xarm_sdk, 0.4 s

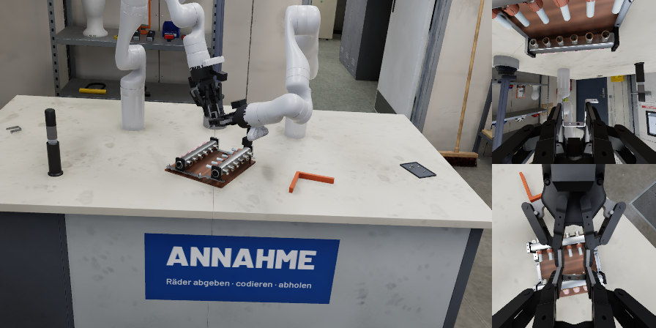R 423 -18 979, 24 28 -93, 76 -65 0, 35. L 445 8 951, -60 -71 -37, 76 -64 0, 35. Camera 2093 -18 1566, -90 7 -42, 4 100 7
right.set_servo_cartesian([423.0, -18.3, 979.3, -179.9, -21.9, 49.6])
right.set_gripper_position(344)
left.set_servo_cartesian([445.4, 8.3, 951.0, 179.9, 68.1, 49.8])
left.set_gripper_position(344)

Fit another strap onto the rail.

right.set_servo_cartesian([423.0, -18.2, 979.2, -180.0, -21.9, 49.6])
right.set_gripper_position(247)
left.set_servo_cartesian([445.7, 9.4, 951.5, 179.8, 68.1, 49.7])
left.set_gripper_position(485)
